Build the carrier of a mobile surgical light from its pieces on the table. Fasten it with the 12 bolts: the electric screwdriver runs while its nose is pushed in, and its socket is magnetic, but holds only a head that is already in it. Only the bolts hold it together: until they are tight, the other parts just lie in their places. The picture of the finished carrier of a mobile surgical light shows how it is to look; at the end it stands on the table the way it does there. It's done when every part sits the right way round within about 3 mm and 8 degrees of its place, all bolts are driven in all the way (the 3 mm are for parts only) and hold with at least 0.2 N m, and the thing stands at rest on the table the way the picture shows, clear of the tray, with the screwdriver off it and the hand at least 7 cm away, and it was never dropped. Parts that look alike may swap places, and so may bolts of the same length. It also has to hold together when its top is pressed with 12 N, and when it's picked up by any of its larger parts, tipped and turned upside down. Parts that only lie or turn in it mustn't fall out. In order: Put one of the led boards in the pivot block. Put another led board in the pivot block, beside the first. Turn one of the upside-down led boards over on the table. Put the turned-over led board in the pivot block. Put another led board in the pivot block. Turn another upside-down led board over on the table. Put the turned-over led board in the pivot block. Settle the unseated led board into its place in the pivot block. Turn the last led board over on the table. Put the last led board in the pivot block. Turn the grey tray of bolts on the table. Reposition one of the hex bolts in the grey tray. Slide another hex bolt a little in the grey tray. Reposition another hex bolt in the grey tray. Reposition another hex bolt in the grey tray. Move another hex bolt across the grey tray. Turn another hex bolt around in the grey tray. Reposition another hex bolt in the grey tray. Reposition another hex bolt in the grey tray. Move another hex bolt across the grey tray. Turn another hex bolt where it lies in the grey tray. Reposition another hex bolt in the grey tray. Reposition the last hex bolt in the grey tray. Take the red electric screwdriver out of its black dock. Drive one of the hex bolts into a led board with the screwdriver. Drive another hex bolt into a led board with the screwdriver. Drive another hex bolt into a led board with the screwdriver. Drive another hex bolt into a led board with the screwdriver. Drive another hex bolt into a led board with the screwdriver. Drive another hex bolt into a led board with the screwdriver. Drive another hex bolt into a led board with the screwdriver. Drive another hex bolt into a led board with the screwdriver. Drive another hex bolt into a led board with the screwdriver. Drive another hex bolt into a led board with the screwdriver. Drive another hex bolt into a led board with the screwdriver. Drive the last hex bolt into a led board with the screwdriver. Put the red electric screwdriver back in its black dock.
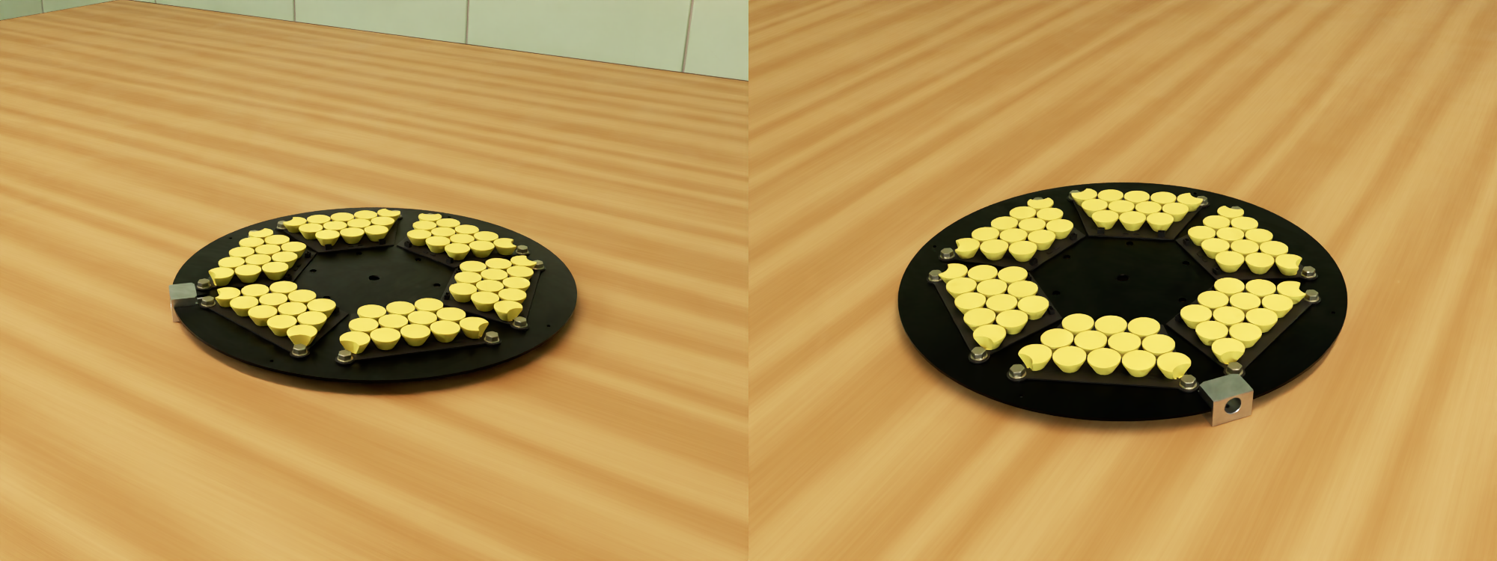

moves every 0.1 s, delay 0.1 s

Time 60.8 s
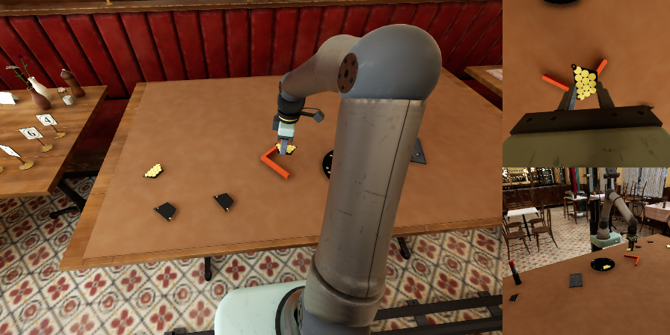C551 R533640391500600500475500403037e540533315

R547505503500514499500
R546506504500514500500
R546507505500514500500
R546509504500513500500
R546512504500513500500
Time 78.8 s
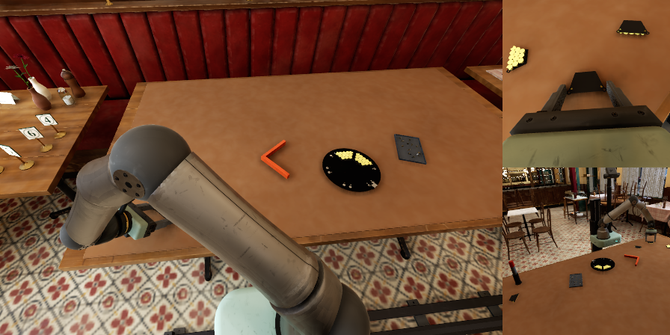C551 R430661340543569558580501440077e468557302

R499499500496499503500
R499496499491500506500
R499493498488500509500
R499493498486500511500
R498494497485500511500
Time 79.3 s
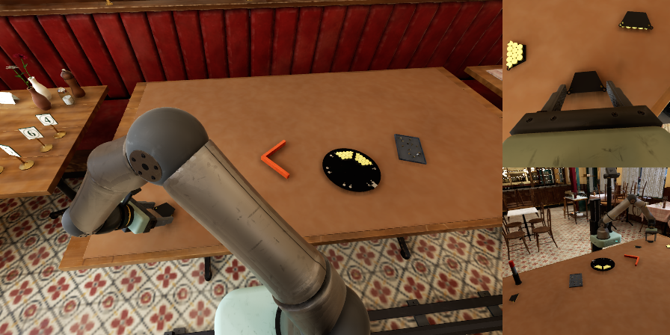C551 R429659339532583545581501441077e477550306

R498494497485500511500
R498495497485500511500
R498496498485500511500
R498496498485500510500
R498496497485500510500
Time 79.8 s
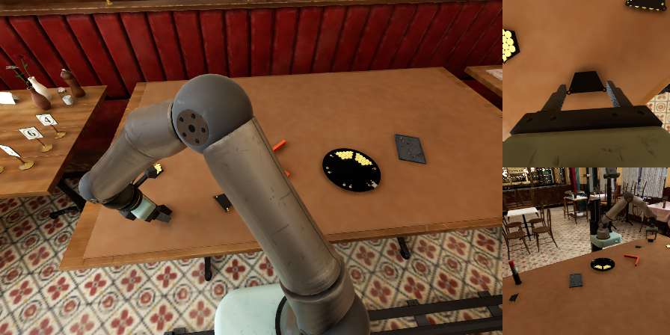C551 R428656337514597519581501441077e490545313

R498496497485500511500
R498496497485501511500
R498497498485501511500
R498498498485500511500
R498499497485500511500
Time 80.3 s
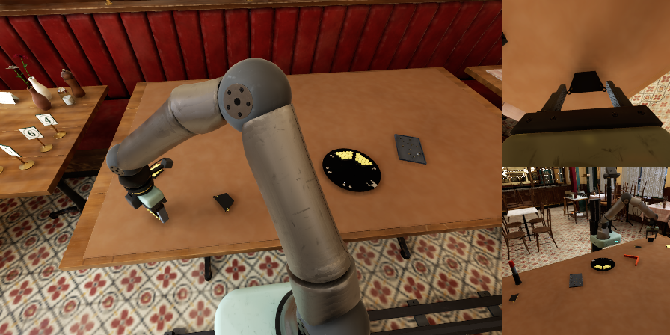C551 R427654336493599491580500440077e504546324

R498499497485500511500
R498499497485500511500
R498498497485500511500
R498499497485500511500
R498500496485500511500
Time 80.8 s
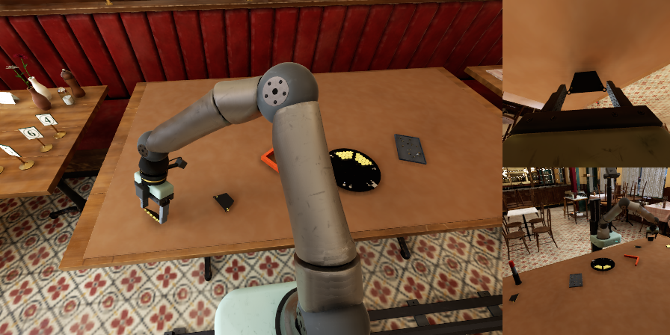C551 R426654334473589464580500440077e517556338

R498501496485500511500
R498501496486500511500
R498501497486500510500
R498501498486500510500
R500501501490500508500
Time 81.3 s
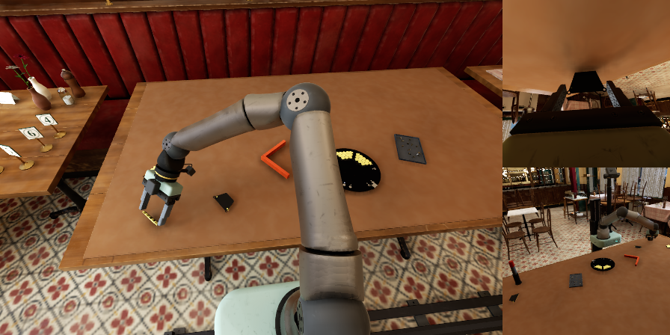C551 R425654333457569442580500440077e529573351

R503500503494500504500
R504501505
R505502507
R505502507
R505502507
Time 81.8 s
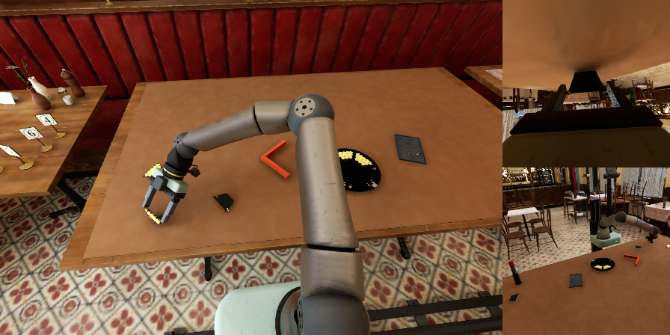C551 R427655336455564438580499440077e532578353

R505502507
R505501507
R506501507
R506502507
R505502507501500500500
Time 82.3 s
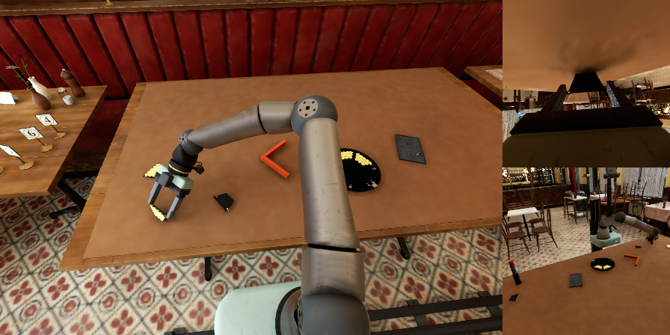C551 R430655340455564438580499440077e535579354

R505502507502500499500
R505502507503500497500
R504502507505500496500
R504502506506500496500
R504503505506500496500
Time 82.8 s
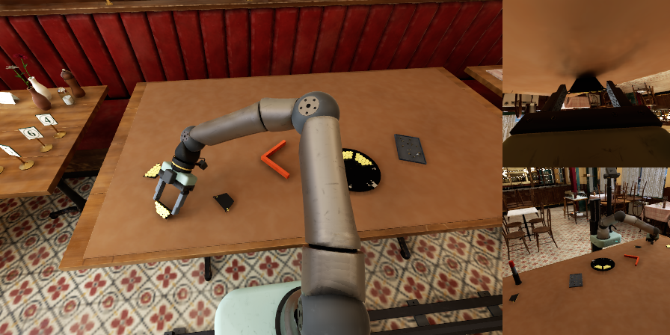C551 R433657343458571443580500440077e534575352

R503503505506500496500
R503503504507500495500
R503503504508500494500
R503503504508500494500
R503503504508500494500
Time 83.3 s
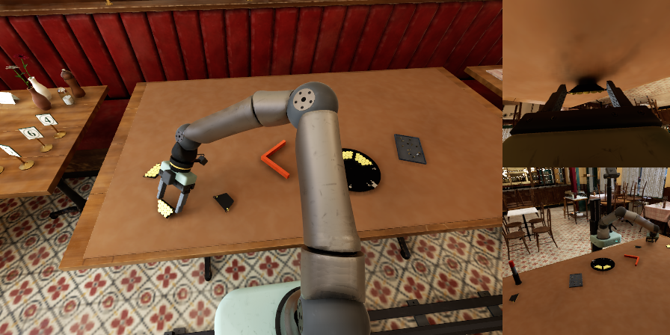C551 R435658346465581453580500440077e529567348

R503503504510500493500
R503504504512500491500
R503505505514500489500
R503506505515500489500
R503506504515500489500
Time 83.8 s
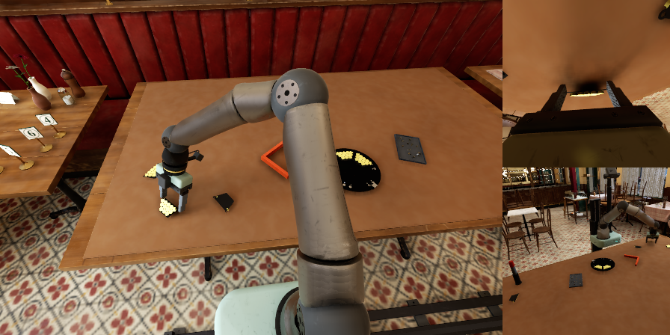C551 R436661348481595474580500440077e518556339

R503505503515500489500
R502504503515500489500
R502504503513500491500
R502504502510500493500
R501502501505500495500
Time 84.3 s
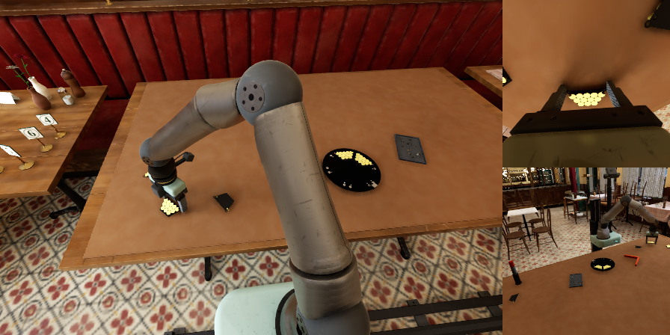C551 R437663350498600499580501440077e505549327

R500501501502500498514
R500500501500500500509
hold
hold
hold
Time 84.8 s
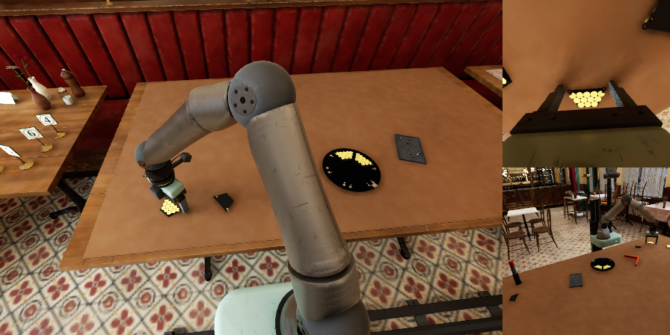C551 R437663350500600500580500440086e504548327

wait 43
R501492500
R501482500500501500500
R499479499500512500500
R497482498500525500464
R496489497500532500500
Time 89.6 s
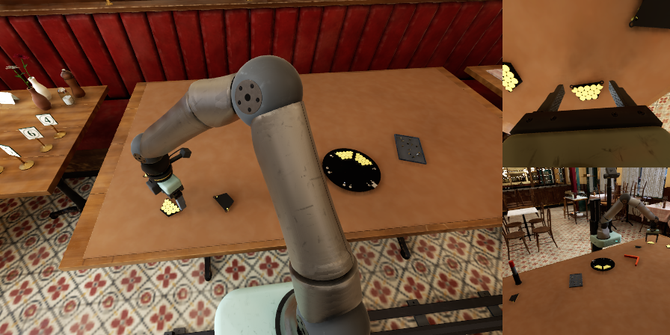C551 R437655349500600500567500426086e505544322

R496495497500535500500
R496499496500536500500
R496499496500536500500
R496498497500536500500
R495498497500535500500
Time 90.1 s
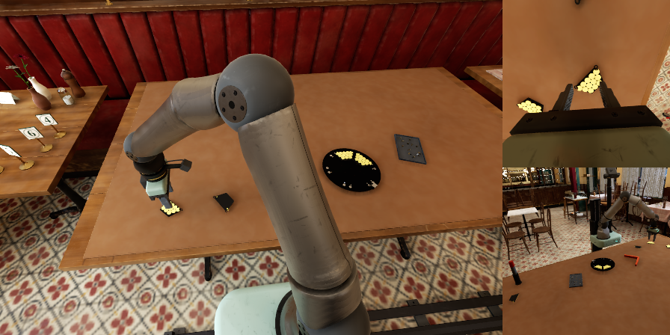C551 R434653347500600500504500400050e500541316

R495498497500535500500
R496498497500535500500
R497498497500533500500
R497499498500528500500
R497500499500517500500
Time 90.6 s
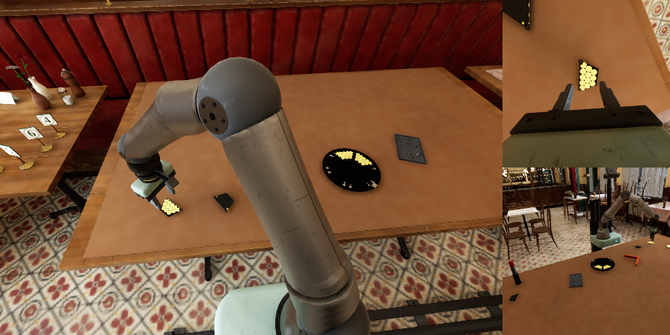C551 R432652346500600500444500417050e496540311

hold
hold
R501500500
hold
R500501500
R500506500
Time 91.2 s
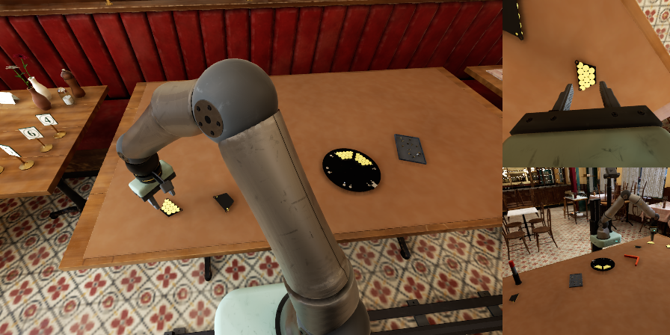C551 R432653346500600500440500420050e495540310

R500513501500501500500
R500517501
R499517500500501500500
R499515499
R500512499
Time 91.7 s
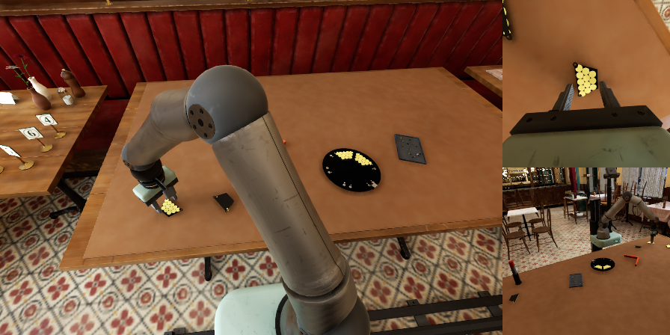C551 R432661346500600500439500421050e492544313

R500506500
hold
hold
R500500500500500500497
hold
R500500500500500500497
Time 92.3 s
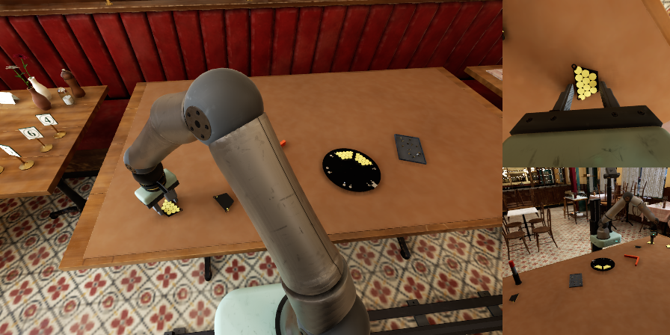C551 R431662346500600500439500421047e491544314

R500500500500500500497
R500500500500500500497
R500500500500500500497
R500500500500500500497
R500500500500500500497
